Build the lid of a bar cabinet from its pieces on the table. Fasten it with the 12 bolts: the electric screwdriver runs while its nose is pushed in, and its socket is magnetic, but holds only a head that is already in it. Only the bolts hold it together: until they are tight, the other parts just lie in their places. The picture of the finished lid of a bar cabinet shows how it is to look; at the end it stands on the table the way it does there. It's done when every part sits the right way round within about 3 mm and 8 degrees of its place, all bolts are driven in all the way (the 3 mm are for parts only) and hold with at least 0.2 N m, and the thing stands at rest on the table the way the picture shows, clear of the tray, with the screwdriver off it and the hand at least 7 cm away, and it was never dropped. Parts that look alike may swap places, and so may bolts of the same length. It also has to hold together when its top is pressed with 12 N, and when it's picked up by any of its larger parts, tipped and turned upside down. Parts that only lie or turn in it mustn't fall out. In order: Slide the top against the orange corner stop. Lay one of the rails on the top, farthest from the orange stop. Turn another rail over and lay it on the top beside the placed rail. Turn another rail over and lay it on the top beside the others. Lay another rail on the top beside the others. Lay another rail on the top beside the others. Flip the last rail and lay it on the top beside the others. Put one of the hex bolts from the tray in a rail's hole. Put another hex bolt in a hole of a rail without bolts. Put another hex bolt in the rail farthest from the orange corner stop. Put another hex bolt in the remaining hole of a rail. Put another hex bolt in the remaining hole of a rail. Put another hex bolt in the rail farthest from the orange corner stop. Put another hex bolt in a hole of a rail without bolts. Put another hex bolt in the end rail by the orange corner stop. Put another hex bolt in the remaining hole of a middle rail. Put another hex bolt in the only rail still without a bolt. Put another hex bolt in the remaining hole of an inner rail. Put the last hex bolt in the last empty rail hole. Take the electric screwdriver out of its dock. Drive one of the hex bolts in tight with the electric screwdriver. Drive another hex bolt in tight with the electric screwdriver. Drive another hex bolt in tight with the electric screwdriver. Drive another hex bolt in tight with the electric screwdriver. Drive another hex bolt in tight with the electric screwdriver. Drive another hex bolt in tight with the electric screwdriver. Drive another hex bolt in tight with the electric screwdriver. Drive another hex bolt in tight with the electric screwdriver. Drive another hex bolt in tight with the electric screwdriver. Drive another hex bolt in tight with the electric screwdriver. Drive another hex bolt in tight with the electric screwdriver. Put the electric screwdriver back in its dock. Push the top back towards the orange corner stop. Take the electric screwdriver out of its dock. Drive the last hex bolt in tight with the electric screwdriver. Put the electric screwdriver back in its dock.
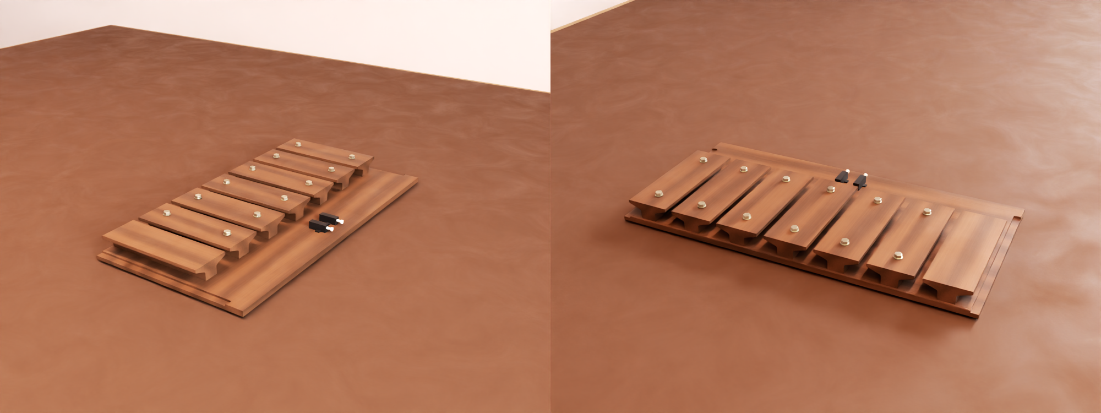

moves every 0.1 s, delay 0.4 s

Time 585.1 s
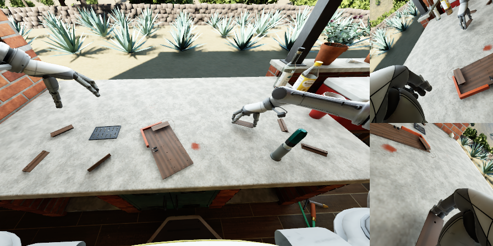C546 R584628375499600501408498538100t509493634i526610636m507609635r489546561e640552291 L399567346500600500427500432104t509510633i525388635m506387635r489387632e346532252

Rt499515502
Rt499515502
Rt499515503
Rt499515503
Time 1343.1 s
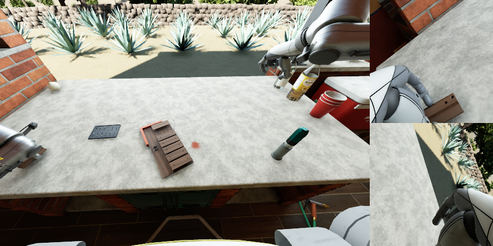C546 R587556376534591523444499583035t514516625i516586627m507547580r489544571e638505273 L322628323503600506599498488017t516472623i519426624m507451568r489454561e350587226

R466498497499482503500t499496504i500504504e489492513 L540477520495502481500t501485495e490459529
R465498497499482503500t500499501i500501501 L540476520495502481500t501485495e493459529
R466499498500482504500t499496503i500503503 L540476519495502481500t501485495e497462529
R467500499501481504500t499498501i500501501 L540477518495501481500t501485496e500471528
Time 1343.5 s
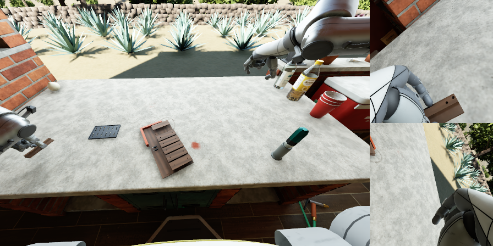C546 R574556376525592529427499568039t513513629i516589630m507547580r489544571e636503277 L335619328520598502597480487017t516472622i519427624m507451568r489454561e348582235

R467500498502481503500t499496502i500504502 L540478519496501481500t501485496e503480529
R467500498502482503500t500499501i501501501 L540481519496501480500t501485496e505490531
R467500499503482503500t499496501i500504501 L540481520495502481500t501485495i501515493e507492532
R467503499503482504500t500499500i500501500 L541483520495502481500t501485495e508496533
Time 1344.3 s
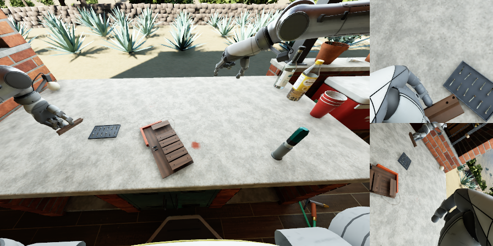C546 R541556376498592539402491516051t511505634i516597636m507547580r489544571e627500290 L374599346570569485569428490017t516472623i517427624m507451568r489454561e347558259

R469504497507483504500t499497500i500503500 L543487519495502481500t501485495e516508532
R470504497507483505500i500503500 L542487520495502481500t501485495e516503530
R470504497508484505500t499494500i500506500 L542487518496501482500t501485495
R471505497508485505500t500498500i500502500e488522522 L543488517496501482500t501485495
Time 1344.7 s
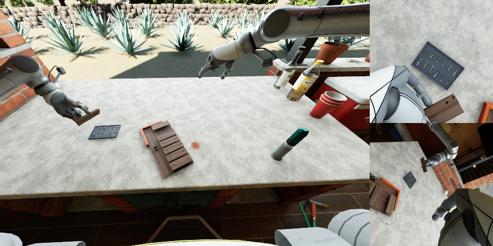C546 R525558375482588543402486489058t510500634i516602636m507547580r489544571e623504299 L393593354586546480546411495017t516472623i517427624m507451568r489454561e351559272

R471505498509485505500t499496500i500503500 L543488518495501482500t501485495
R471506499509485506500t499495499i500505499 L542490518495501481500t501485495
R471507499509485506500e485528522 L543491518495501481500t501485495
R472506499510485506500 L544490519496501482500t501485495
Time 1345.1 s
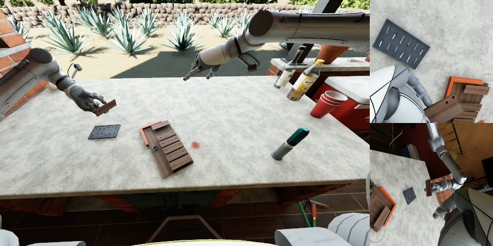C546 R510559374466582546409483463066t510495634i516608636m507547580r489544571e618512308 L412586363595519475520402501016t516472623i517427624m507451568r489454561e357562284

R473505498510486506500 L545489519496501482500t501485495
R473506498510486506500 L544489518495501482500t501485495
R473507498511486506500e479529518 L539491516496501484500t501485495
R472507498510486506500 L532493514497500487500t501485495
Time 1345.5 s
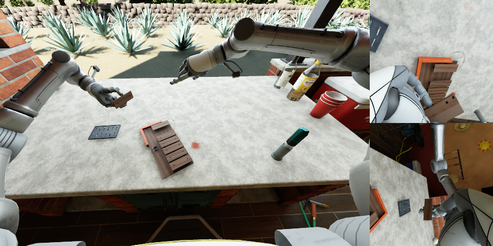C546 R498562374451573547419482444072t509491633i516611635m507547580r489544571e613522317 L428581370596493472495400507016t516472622i517427624m507451568r489454561e367569296

R471506498510486506500 L522494509498500491500t501485495
R471506499510486506500e472529516 L513495504498500495500t501485495
R471506500510487506500 L506498501t501485495i503515493e507501505
R471507500509488505500e468523513 L502499499500499499500t501485495
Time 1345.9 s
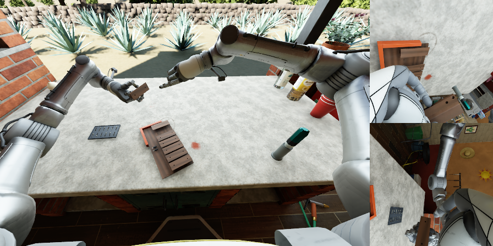C546 R484564374433559544438487423072t509490633i516610635m507547580r489544571e605534324 L448575379589465471468406515016t516472622i517427624m507451568r489454561e380575306

R473510502507491504500 Lt501485495e502503502
R475507504505495503500e471511509 Lt500485495
R483507503502498501500 Lt501485495e503502503
R490502502 Lt501485495
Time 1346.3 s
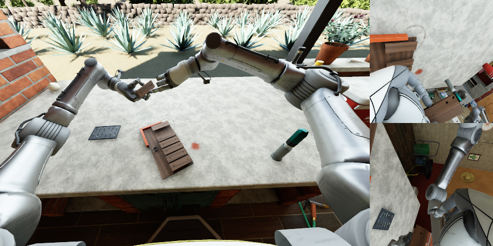C546 R472567374421548538454494411072t509490633i516610635m507547580r489544571e594547331 L453575381586458472462409517016t516472622i517427624m507451568r489454561e385578310

R497502501 Lt501485495
R500498500 Lt501485495
Lt501485495
Lt501485495
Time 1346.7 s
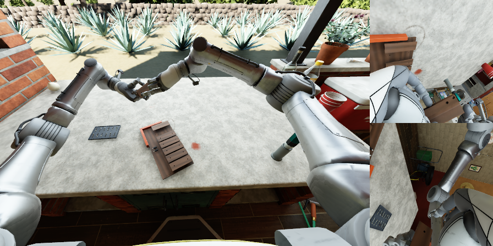C546 R461571376416543533463498407072t509490633i516610635m507547580r489544571e583552335 L453574381586458473461409517016t516472622i518427624m507451568r489454561e385577309

Lt501485495
Ri501502499m500500501 Lt501485495
Ri503502500m499502515 Lt501486495
Ri506503500m498514537 Lt501486495
Ri507503500m499546549 Lt501485496
Ri506501500m501560536 Lt501485496
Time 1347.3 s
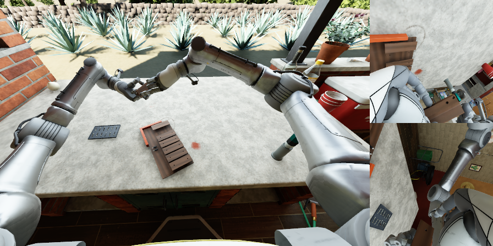C546 R460571376416542533463498407072t509490633i516610635m507547580r489544571e581552335 L453574381586458473461409517016t516472622i518427624m507451568r489454561e385578309

Rm502541515 Lt501485496
Rm501523501 Lt501485495
Lt501485495
Lt501485495
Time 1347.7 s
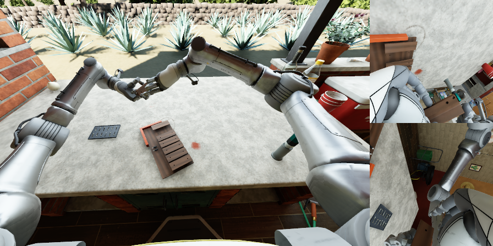C546 R460571376416542533463498407082t509490633i522612635m505564621r489544571e581552335 L453574381586458473461409517017t516472622i518427624m507451568r489454561e385578309

Lt501485495
Rt499495498i500507497m500504499r500500503 Lt501485495
Rt498484493i500516491m500513493r499504520 Lt501485495
Rt497478488i499524483m500519488r497535546 Lt501485495
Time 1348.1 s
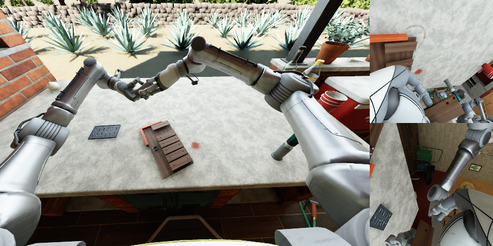C546 R460571376416542533463498407104t509490633i525613635m507611635r489544571e581552335 L453574381586458473461409517017t516472623i518427624m507451568r489454561e385578309

Rt498478485i499525480m500524481r496583539 Lt501485495
Ri500513487m500515486r499585515 Lt501485495
Rt500494494i500505494m500510491r503553493 Lt501485495
Rm500504496r504518492 Lt501485495
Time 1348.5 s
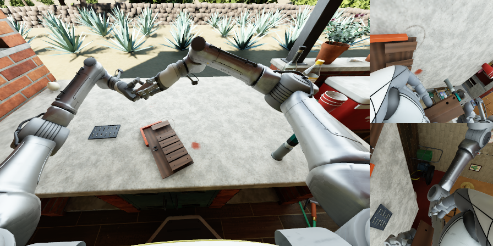C546 R460571376416542533463498407104t508484631i525620631m507618633r489543578e581552335 L453574381586458473461409517017t516472623i518427624m507451568r489454561e385578309

Rr502511493 Lt501485495
Rt500499499 Lt501485495
Rt500501501i500497503m500499501r500504497 Lt501485495
Rt501509508i501493509m500493508r498484507 Lt501485495
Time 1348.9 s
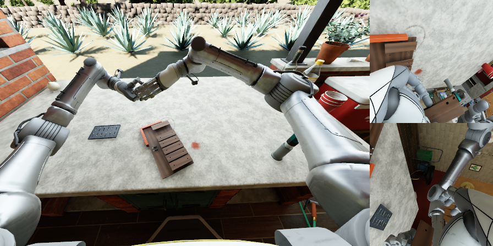C546 R460571376416542533463498407104t506462616i525642613m507641614r487632615e581552335 L453574381586458473461409517017t516472623i518427624m507451568r489454561e385578309

Rt502519514i501482517m500488513r498436509 Lt501485495
Rt502523514i501478517m500480517r500410480 Lt501485495
Rt502518509i500479512m500478514r502429454 Lt501485495
Rt501511505i500487506m500483509 Lt502485495
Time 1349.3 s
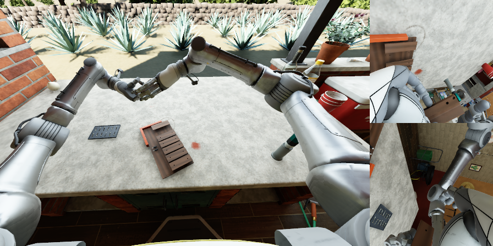C546 R460571376416542533463498407104t506461615i525642613m507642613r489642609e581552335 L453574381586458473461409517017t516472623i518427624m507451568r489454561e385578309

Lt502485495
Rr500499494 Lt502485495
Lt502485495
Lt502485495
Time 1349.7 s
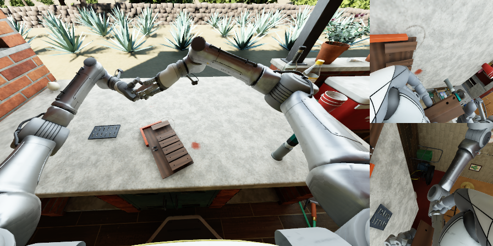C546 R460571376416542533463498407104t508485631i526619632m507622631r488549592e581552335 L453574381586458473461409517017t516472623i518427624m507451568r489454561e385578309

Lt502485495
Lt502485495
Lt502485495
Lt502485495
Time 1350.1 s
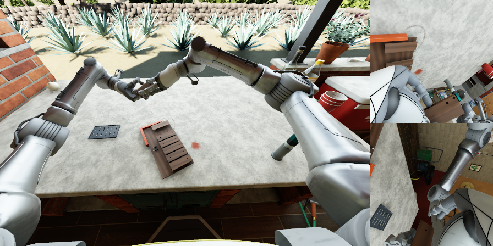C546 R460571376416542533463498407104t509490633i526613635m507613635r489543572e581552335 L453574381586458473461409517017t516472623i518427624m507451568r489454561e385578309

Lt502485495
Lt502485495
Lt502485495
Lt502485495
Lt502485495
Lt502485495
Lt502485495
Lt502485495
Lt502485495
Lt502485495
Lt502485495
Lt502485495
Lt502485495
Lt502485495
Lt502485495
Lt502485495
Lt502485495
Lt502485495
Lt502485495
Lt502485495
R500500499501501500500 Lt502485495
R498500500503503499500 Lt502485495
R495500501504506498500e499488501 Lt502485495
R493501502505507497500 Lt502485495e504499503
R492503503e493494502 Lt502485495
R492503503502502499500
R494506503
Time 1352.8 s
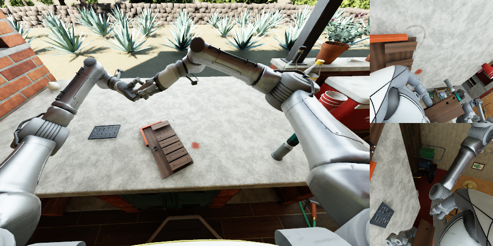C546 R459571377417542537460501408104t509490633i526613635m507613635r489543571e581551335 L453574381586458473461409517017t516472623i518427624m507451568r489454561e385577309

R496501502
R498500500
R498500499
hold
